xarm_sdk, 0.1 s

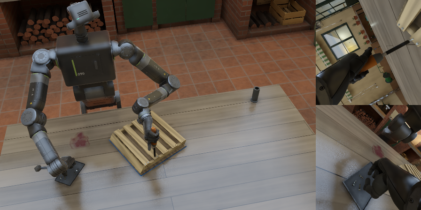R 451 -187 20, -5 1 -100, -99 13 5, 2, tips 17 35 106, 18 60 108, 7 43 74, -10 40 66, -22 39 59. L 521 326 212, 58 76 -30, -78 62 7, 0, tips 66 -96 78, 21 -30 73, 6 -28 62, -11 -27 55, -28 -40 70. Base. Camera 1534 163 1415, -72 10 -68, 18 98 -4
right.set_servo_cartesian([451.3, -186.7, 19.8, 177.0, 0.0, -97.6])
right.set_gripper_position(18)
right.move_thumb(17.5, 34.5, 106.1)
right.move_index(18.1, 59.9, 108.0)
right.move_middle(6.6, 43.3, 74.0)
right.move_ring(-9.6, 40.4, 65.9)
right.move_little(-21.6, 38.8, 59.3)
left.set_servo_cartesian([520.7, 325.5, 212.2, 167.4, 71.9, -140.6])
left.set_gripper_position(0)
left.move_thumb(65.7, -95.8, 78.3)
left.move_index(20.8, -30.3, 72.8)
left.move_middle(5.7, -28.2, 61.7)
left.move_ring(-11.1, -27.1, 55.4)
left.move_little(-27.9, -40.3, 69.9)
base.move(0.0, 0.0, 0.0)

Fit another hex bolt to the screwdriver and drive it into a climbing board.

right.set_servo_cartesian([451.6, -186.6, 19.6, 177.0, 0.0, -97.6])
right.move_thumb(17.5, 35.2, 106.1)
right.move_index(18.0, 59.3, 107.9)
right.move_middle(6.6, 43.2, 73.9)
right.move_ring(-9.7, 40.6, 65.7)
right.move_little(-21.1, 39.4, 58.6)
left.set_servo_cartesian([520.8, 325.1, 213.1, 167.1, 71.6, -140.9])
left.move_thumb(64.3, -95.4, 80.1)
left.move_index(20.9, -29.5, 68.4)
left.move_middle(5.6, -30.7, 58.9)
left.move_ring(-11.4, -28.3, 52.6)
left.move_little(-27.9, -40.5, 68.3)
